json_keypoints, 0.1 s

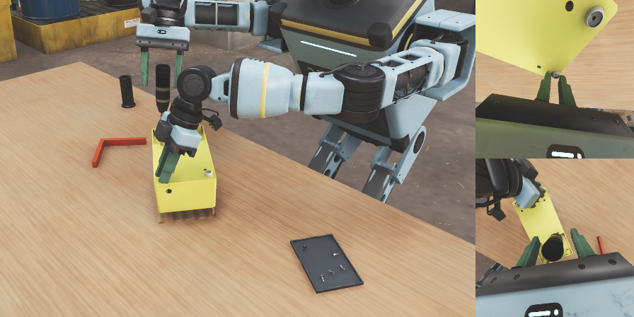R 588 -155 276, 31 20 -93, 69 -72 8, 60. L 689 -32 130, 39 -14 -91, 33 94 0, 16. Base. Camera 1160 668 656, -61 -61 -51, -71 70 0
{"right": {"points": [550.6, -179.4, 387.3, 560.4, -126.3, 272.8, 616.0, -184.0, 279.0]}, "left": {"points": [641.3, -15.3, 239.0, 694.6, -15.1, 130.1, 682.7, -48.7, 130.0]}, "base": [0.0, 0.0, 0.000]}

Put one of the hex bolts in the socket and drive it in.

{"right": {"points": [550.6, -179.4, 387.2, 560.3, -126.3, 272.7, 615.9, -184.0, 278.9]}, "left": {"points": [641.3, -15.2, 241.5, 693.8, -17.3, 132.5, 683.5, -46.4, 132.5]}, "base": [0.0, 0.1, 0.000]}
